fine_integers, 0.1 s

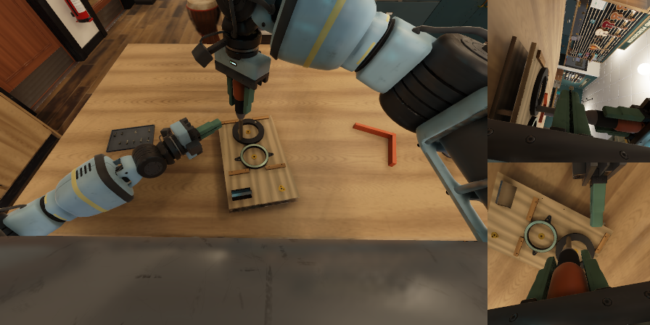R 547 15 180, -5 4 -100, 65 76 0, 37. L 560 87 93, 62 -78 0, 0 0 100, 2. Base. Camera 201 2 473, 51 0 -86, 1 -100 0
54736,1504,18034,-10640,-28861,-327,3697,56038,8652,9302,15087,5249,5257,183,0,0,0

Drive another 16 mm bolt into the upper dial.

54725,1165,17236,-10675,-28877,-799,2698,56055,8556,9308,15098,5246,5263,0,4,-4,-1
